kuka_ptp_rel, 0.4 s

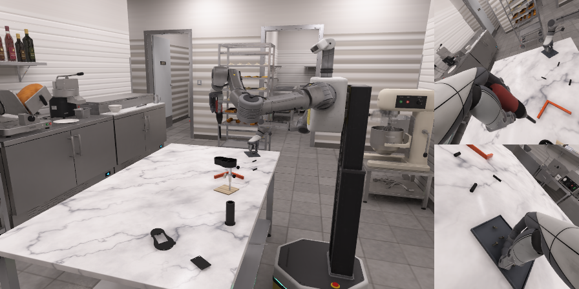R joints 7 45 5 77 76 -72 -63, 524 -550 766, 0 0 -100, 68 74 0, 0, tips 19 45 122, 20 57 123, 7 48 69, -11 46 61. L joints 63 58 -37 116 88 -75 11, 615 144 1194, -3 -4 -100, -54 84 -2, 26, tips 15 -30 134, 27 -74 136, 7 -70 135, -11 -68 131. Torso joints 802. Base. Camera 140 1751 1424, 28 -93 -24, -96 -29 0

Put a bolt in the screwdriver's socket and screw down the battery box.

L: PTP_REL {A1 3.38, A2 -4.24, A3 -1.69, A4 -2.35, A5 -0.83, A6 -0.90, A7 0.64}
L: GRIP(10.5)
